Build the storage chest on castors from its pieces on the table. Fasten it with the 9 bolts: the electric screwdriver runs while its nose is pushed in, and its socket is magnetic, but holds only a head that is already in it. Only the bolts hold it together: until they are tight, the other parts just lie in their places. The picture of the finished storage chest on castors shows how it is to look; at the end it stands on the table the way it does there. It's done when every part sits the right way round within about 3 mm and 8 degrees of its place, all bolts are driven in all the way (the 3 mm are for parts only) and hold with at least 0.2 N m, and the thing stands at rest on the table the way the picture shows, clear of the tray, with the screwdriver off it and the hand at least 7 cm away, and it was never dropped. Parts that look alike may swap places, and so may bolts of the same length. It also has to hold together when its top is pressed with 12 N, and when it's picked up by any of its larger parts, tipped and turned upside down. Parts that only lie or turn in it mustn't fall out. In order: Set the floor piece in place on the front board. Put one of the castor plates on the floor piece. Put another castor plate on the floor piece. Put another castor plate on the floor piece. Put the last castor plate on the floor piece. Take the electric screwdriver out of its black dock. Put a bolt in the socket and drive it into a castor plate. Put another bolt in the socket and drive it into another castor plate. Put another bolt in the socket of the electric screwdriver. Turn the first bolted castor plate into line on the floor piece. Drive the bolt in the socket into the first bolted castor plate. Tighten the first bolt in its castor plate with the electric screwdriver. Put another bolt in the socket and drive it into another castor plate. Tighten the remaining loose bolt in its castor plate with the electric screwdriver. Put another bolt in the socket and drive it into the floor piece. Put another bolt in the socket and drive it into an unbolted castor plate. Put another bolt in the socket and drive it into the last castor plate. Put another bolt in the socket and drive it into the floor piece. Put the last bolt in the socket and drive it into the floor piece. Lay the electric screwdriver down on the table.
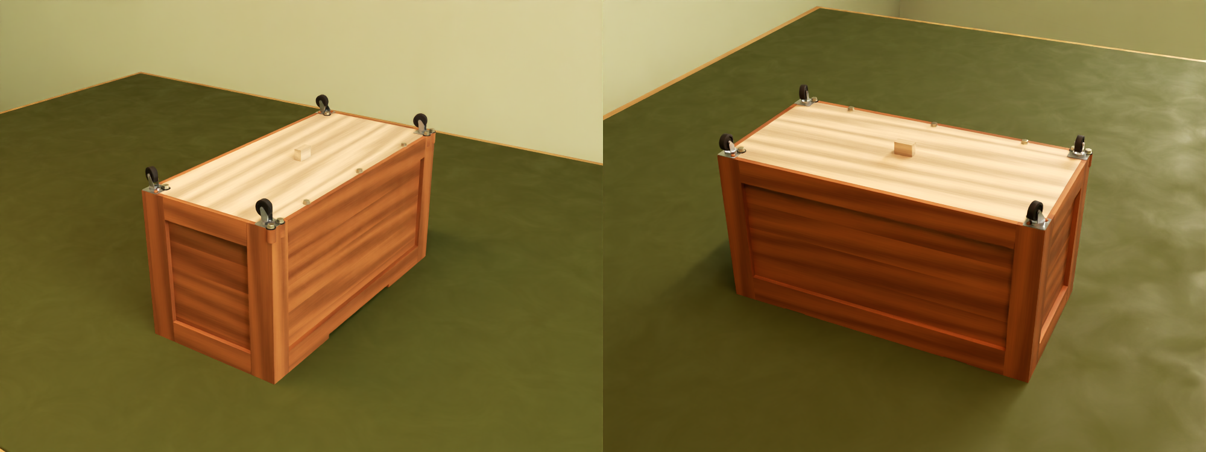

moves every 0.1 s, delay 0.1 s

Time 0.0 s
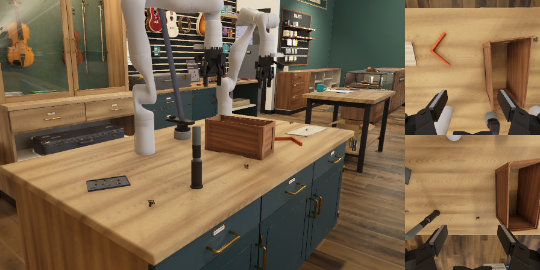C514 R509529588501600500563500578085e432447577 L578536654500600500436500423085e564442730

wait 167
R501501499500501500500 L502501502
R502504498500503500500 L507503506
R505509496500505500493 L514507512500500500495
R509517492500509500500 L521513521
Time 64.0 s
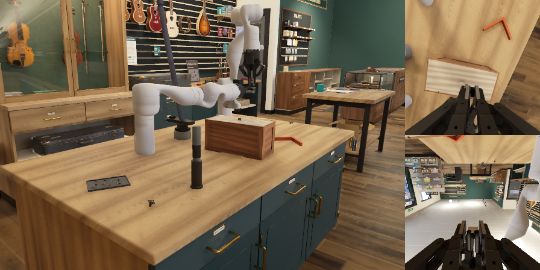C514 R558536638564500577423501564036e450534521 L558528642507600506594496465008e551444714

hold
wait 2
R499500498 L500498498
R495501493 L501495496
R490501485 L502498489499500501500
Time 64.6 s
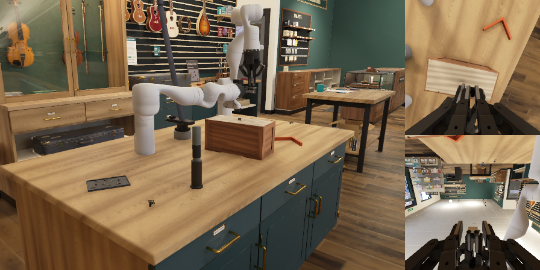C514 R558536637564500577423501564036e449533520 L558528642507600506594496465008e551444714

R483500475499500500500 L506510477498499501500
R477501467497500500500 L509524467499498502500
R473502461493500500500 L510534460499498502500
R470504459489499500503 L510538458498499502500
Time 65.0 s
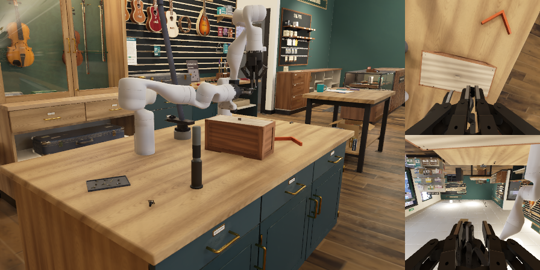C514 R550537626564502577423503564036e431523520 L561534631504600505594498467008e556450702

R467505458487499500500e446445517 L508537458497499501500
R465507458485498501496 L508535460496499501500
R467507456484497501500e458452524 L508533459496499501500
R469507455484497501500 L509533462497498501500
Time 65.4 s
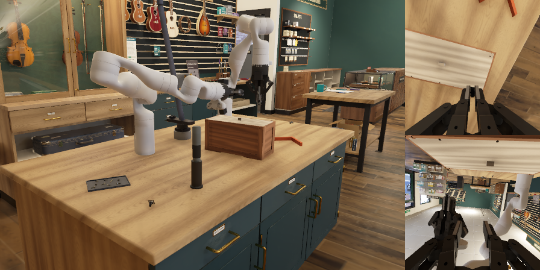C514 R536539608564517575423515562034e410501529 L564549614502600502595499468008e560461687

R469507455484497501500 L506531470498499501500
R468506456484496501500 L503526480498499501500
R467506456484496501500 L501518490
R467507456484495502500 L499511497499500500500
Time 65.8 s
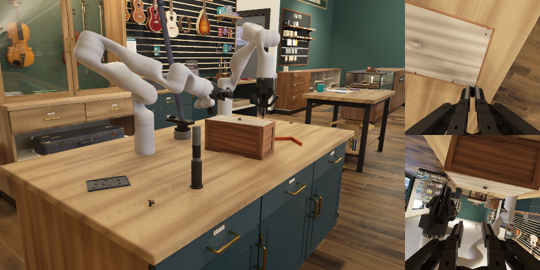C514 R522541590560534572420527554034e397488539 L566561603500600500595500470008e562469679

R468508456484495502503 L499504500
R470508456484495502503
R470507455485494502503 L500499500
R470506455485493502495
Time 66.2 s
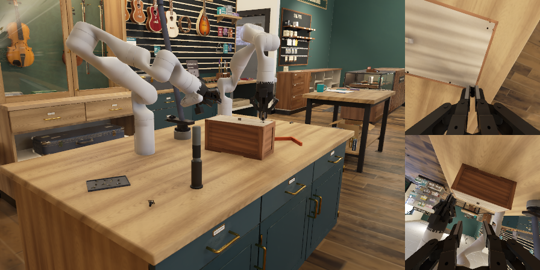C514 R509544572555551566417536542037e392482545 L566563603500600500595499470008e562469679

R470507455485494502500
R471507456485494503494
R469506455485493503504
R468504456485492503500
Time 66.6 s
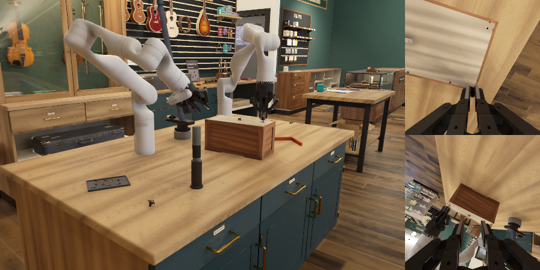C514 R496547553549565558413541527031e390480547 L566563603500600500595500470008e562469679

R467506457485492503500
R468508458486492504500
R469509457486492504500
R470508456486492504503
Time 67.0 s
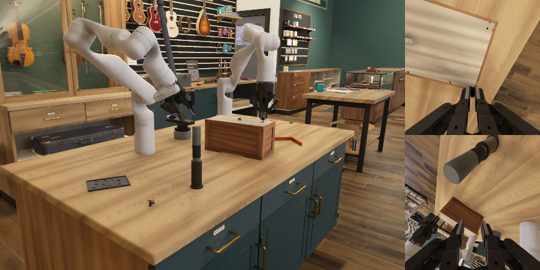C514 R482550535540578548409541509031e390480548 L566563603500600500595499470008e562469679

R470508456486491505500
R470508456486491505500
R470510456486490506495
R469513455486490506500
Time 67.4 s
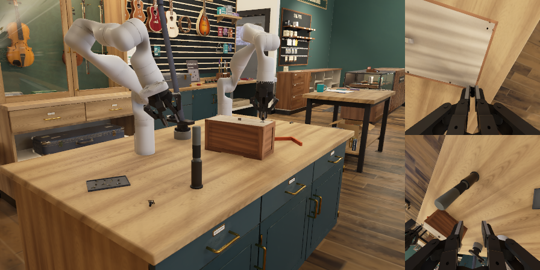C514 R469553517530588536407536490034e391481546 L566563603500600500595499470008e562469679

R471516456485489506500
R471519458485489507505
R475524463485489508500
R481532470486489508500
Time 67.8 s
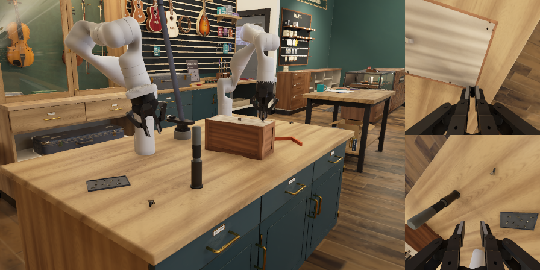C514 R456560500517596521408523470028e392484544 L566563603500600500595499470008e562469679

R489543481487489508500
R496551490488489508500
R498552496489490507500
R499547499492493505500
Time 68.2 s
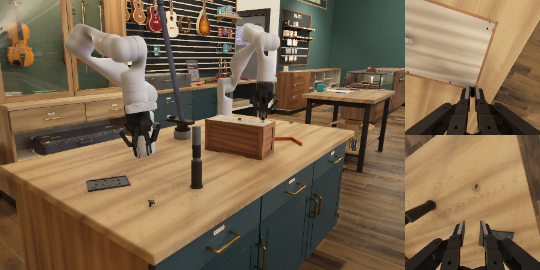C514 R452578493504600506412507453028e392487542 L566563603500600500595499470008e562469679

R499540500495496503500
R500530500
R500520500
R500512500
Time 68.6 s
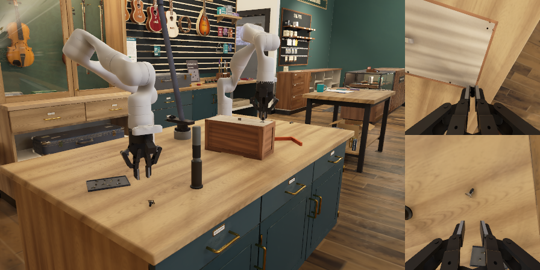C514 R451593492500600501414500449028e391492539 L566563603500600500595500470008e562469679

hold
R501501500
hold
hold
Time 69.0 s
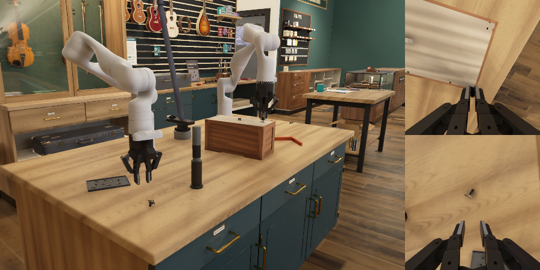C514 R451595493500600501414500449028e391492539 L566563603500600500595500470008e562469679

R500500500
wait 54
L501504499
L501508499
L500511500
L500510500
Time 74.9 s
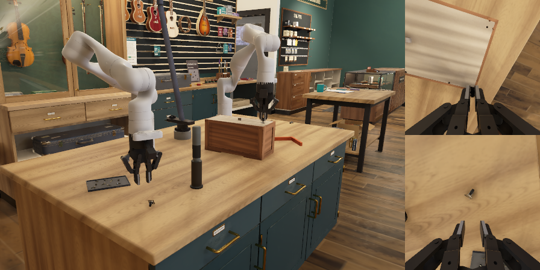C514 R451595493500600501414500449028e391492539 L566565603500600500595500470008e562470678

L500508499
L500506499500500501500
hold
L500502500
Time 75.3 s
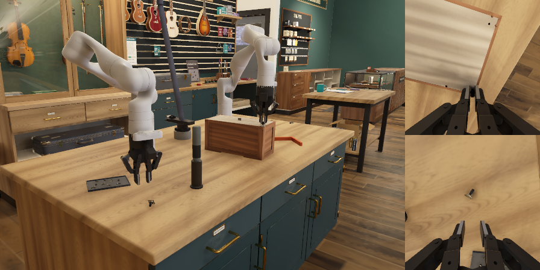C514 R451595493500600501414500449028e391492539 L566568602500600500595500470008e563471678

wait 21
L500501501
L500499501
L500498500
L500497499
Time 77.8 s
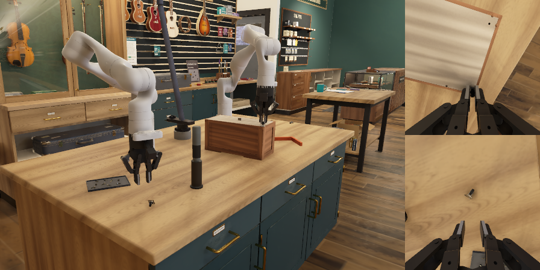C514 R451595493500600501414500449028e391492539 L566567602500600500595500470008e563471678

hold
L499501500
L498503500
L498504501
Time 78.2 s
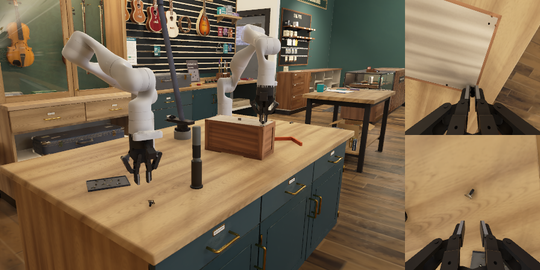C514 R451595493500600501414500449028e391492539 L566567602500600500595500470008e563471678

hold
hold
L500502501
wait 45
R500500500500499500500 L500502500500499500515
R501500500500497500500 L500502500500499500512
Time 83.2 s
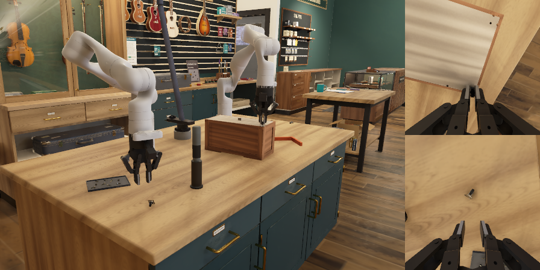C514 R451595493500600500414500448028e391492539 L566568602500600499595500470008e563470678

R501501499501494500500
R502501498502489499500
R502501498503485499500
R502502498503482499500
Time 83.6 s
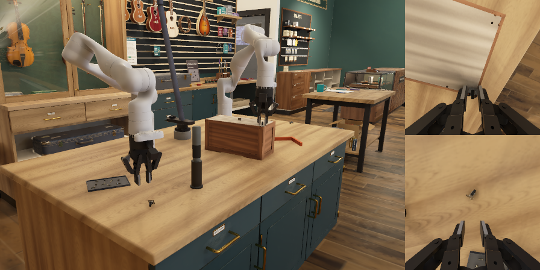C514 R452596492501600502421502439028e391495537 L566568603500600500596500471020e563470678

R502503497503481499504
R502503498504481499500
R502502497503481499500
R502503497503481498500
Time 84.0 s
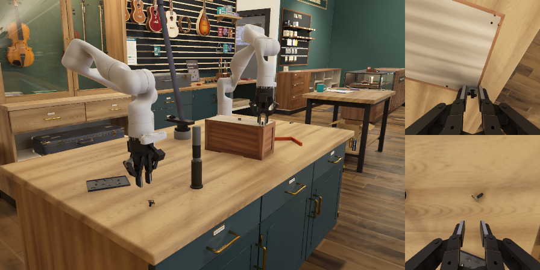C514 R453596491501600507441506420033e392501534 L566568602500600499596500471020e563470678

R501501496503482498500
R501501497504482498500
R502501497503481498500
R502501497503481497500
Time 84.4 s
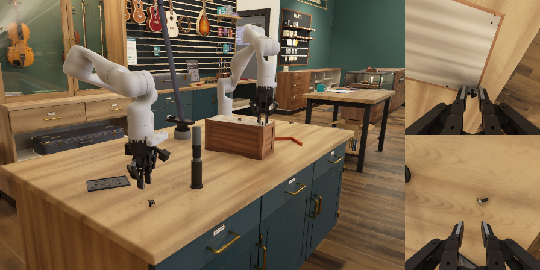C514 R453597490501599512465512407032e393506531 L566568602500600499596500471020e563470678

R502500497503482497500
R501501497503482497500
R503502497503481496500
R502501496503481496500
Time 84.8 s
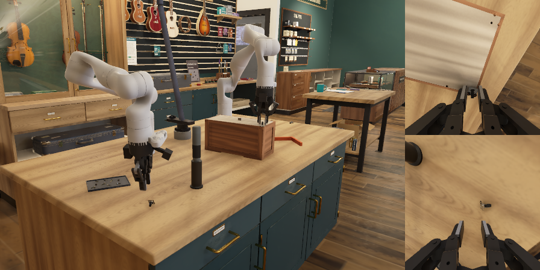C514 R454597489502599517492517402032e395511529 L566568602500600499596500471020e563470678

R502502497503482496500
R503502497503482496500
R502501497503482496500
R503501497503482496500
